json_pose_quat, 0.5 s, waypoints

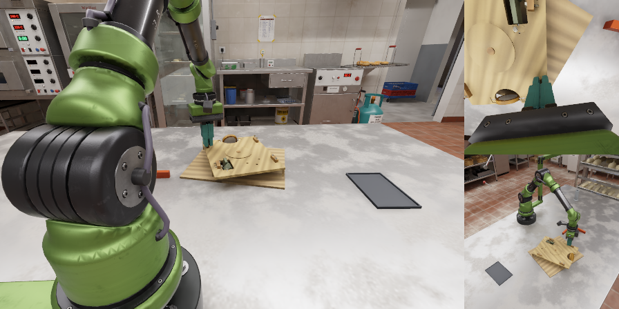R 471 -62 59, 1 0 -100, -34 94 0, 5. Camera -174 -122 314, 90 -2 -43, -3 -100 -1
{"arm": {"position": [0.471, -0.062, 0.059], "rotation": [0.003, -0.174, 0.985, -0.001], "gripper": 0.005}}

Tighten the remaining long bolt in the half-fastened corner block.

{"arm": {"position": [0.470, -0.058, 0.059], "rotation": [0.001, 0.205, 0.979, 0.001], "gripper": 0.007}}
